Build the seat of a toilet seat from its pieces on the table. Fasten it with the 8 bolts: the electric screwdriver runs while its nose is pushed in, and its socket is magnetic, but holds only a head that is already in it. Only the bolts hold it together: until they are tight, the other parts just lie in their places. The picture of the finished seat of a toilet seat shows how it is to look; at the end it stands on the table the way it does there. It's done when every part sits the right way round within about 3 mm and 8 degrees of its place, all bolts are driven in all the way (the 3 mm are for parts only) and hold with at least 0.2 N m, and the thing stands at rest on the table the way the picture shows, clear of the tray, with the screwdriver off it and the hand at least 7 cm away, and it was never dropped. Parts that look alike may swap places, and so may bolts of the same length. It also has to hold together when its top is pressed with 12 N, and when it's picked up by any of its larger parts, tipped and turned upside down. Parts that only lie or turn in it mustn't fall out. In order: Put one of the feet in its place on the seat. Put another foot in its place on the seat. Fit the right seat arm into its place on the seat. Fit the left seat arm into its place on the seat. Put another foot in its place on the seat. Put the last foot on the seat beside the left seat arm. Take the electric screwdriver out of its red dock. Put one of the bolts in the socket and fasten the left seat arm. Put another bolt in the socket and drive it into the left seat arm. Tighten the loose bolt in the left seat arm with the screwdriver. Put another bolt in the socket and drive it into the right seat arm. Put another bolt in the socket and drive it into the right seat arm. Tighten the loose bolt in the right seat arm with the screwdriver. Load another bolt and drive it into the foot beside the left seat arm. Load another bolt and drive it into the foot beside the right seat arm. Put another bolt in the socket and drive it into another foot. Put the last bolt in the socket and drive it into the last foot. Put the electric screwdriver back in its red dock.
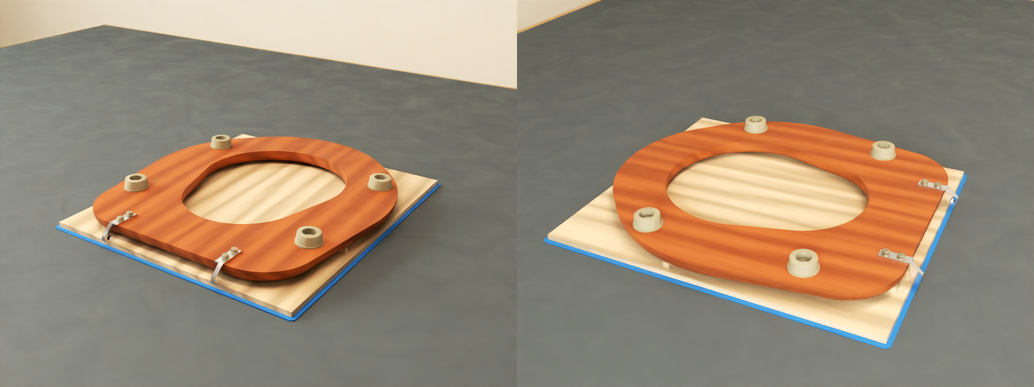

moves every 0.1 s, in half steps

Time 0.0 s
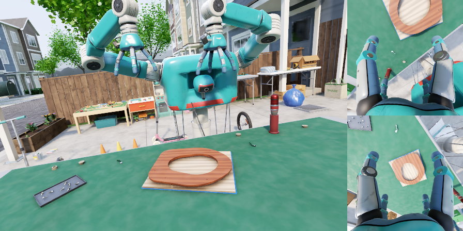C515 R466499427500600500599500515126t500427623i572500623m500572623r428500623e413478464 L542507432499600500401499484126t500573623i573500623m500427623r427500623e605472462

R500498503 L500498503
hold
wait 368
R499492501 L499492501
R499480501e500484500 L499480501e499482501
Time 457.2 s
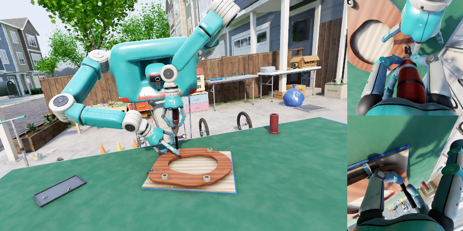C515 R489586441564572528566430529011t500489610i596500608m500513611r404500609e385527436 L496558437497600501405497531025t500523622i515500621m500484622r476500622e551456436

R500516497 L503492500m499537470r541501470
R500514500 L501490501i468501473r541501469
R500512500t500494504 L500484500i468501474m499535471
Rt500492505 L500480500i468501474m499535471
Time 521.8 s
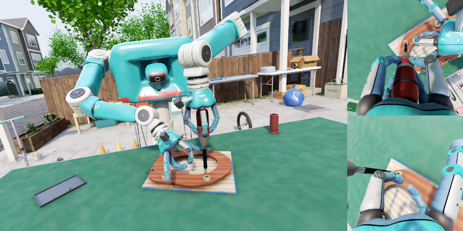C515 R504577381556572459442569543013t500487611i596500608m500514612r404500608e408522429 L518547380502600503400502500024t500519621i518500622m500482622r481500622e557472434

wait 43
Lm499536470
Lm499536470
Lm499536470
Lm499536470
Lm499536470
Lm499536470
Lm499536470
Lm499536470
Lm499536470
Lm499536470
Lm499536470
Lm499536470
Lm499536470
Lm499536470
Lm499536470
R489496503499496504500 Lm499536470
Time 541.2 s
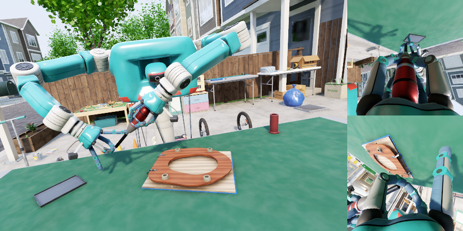C515 R438567406569571515478500598000t500495611i585500618m500506611r416500618e355491439 L463542404425565506527540413024t500519621i518500622m500482622r481500622e562480434

L494500503i464499472m498536470r536499471
L496500502i464499472m498536470r536499471
L497500503i464499472m498536470r536499471
L496498504i464499471m498536470r536499470
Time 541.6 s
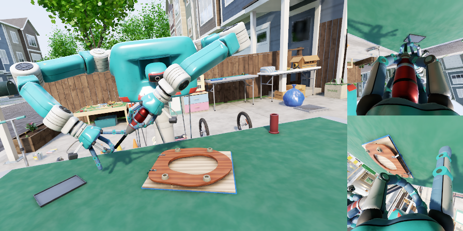C515 R438567406569571515478500598000t500495611i585500618m500506611r416500618e355491439 L462543405425565506527540413024t500519621i518500622m500482622r481500622e561481434

L495498506i464499471m498536470r536499470
L495500506i464499472m498536470r536499471
L494500503i464499472m498536470r536499471
L494500503i464499472m498536470r536499471
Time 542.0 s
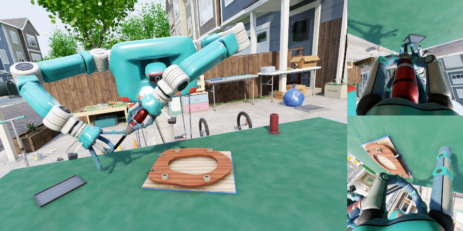C515 R438568406569571515478500598000t500495611i585500618m500506611r416500618e355491439 L461544405425565506527540413024t500519621i518500622m500482622r481500622e560481434

Li464499472m498536470r536499471
Li464499472m498536470r536499471
Li464499472m498536470r536499471
Li464499472m498536470r536499471
Li464499472m498536470r536499471
Li464499472m498536470r536499471
Li464499472m498536470r536499471
Li464499472m498536470r536499471
Li464499472m498536470r536499471
Li464499472m498536470r536499471
Li464499472m498536470r536499471
Li464499472m498536470r536499471
Li464499472m498536470r536499471
Li464499472m498536470r536499471
Li464499472m498536470r536499471
Rt500503498m500494496 Li464499472m498536470r536499471
Rt500501499m500499499 Li464499472m498536470r536499471
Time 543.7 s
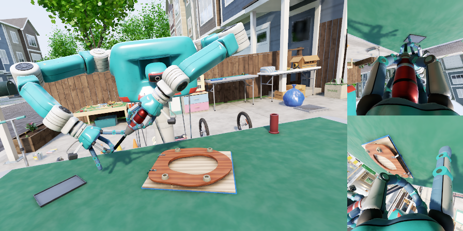C515 R438568406569571515478500598000t500495611i585500618m500506611r416500618e355491439 L461544405425565506528540413024t500519621i518500622m500482622r481500622e560481434

Rt500499500m500501500 Li464499472m498536470r536499471
Rt500497500m500503500 Li464499472m498536470r536499471
Rt500496500m500504500 Li464499472m498536470r536499471
Rt500496500m500504500 Li464499472m498536470r536499471
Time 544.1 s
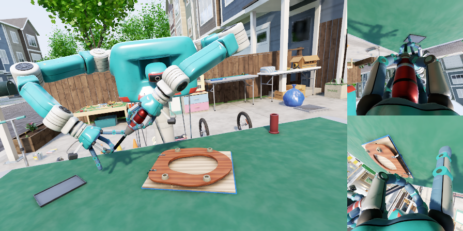C515 R438568406569571515478500598003t500492611i585500618m500509611r416500618e355491439 L461544405425565506528540413024t500519621i518500622m500482622r481500622e560481434

Rt500496500 Li464499471m498536470r536499470
Rm500501500 Li464499471m498536470r536499470
R499496501t500496500i504500497m500503500r496500497 L500494503i464499471m498536470r536499470
R493492502i505500496r495500497 L506490500i464499472m498536470r536499471
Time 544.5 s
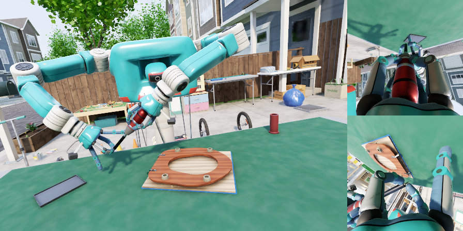C515 R438567406569571515478500598009t500489611i585500618m500511611r416500618e355491439 L461544405425565506527540413024t500519621i518500622m500482622r481500622e560481434

R486488500t500497500i509500493m500504500r489500491 L513484495499502499500i464499472m498536470r536499471
R480484501i509500493r493500494 L522478494494506497500i464499471m498536470r536499470
R477484501i507500495r494500495 L537474496487512493500i464499471m498536470r536499470
R477486501r495500496 L554470501476522488500i464499471m498536470r536499470
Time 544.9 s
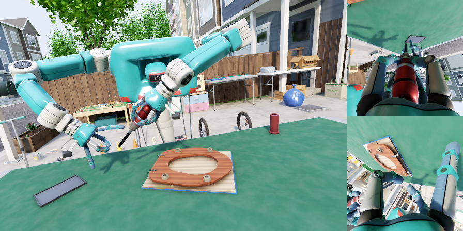C515 R434565406569571515478500598015t500486611i592500612m500515611r407500611e352489441 L467540404428569507522533408024t500519621i518500622m500482622r481500622e563478435

R482488502i504500497 L568472509467536483500i464499471m498536470r536499470
R490492502 L578478519457550476500i464499471m498536470r536499470e536444514
R496494502i503500497 L586486528452560472500i464499471m498536470r536499470
R499496501 L587492535454564470500i464499471m498536470r536499470
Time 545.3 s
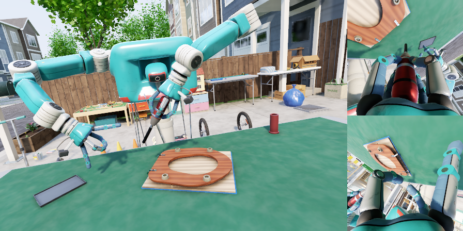C515 R432564406569571515478500598016t500486611i594500610m500515611r404500609e351488442 L483537407442581507493503400024t500519621i518500622m500482622r481500622e571466438

L588498541458568472500i464499471m498536470r536499470
Ri503500497 L589504542461574472500i464499471m498536470r536499470
L586506543465576470500i464499471m498536470r536499470e528464523
Re501494496 L583508543471576470500i464499471m498536470r536499470
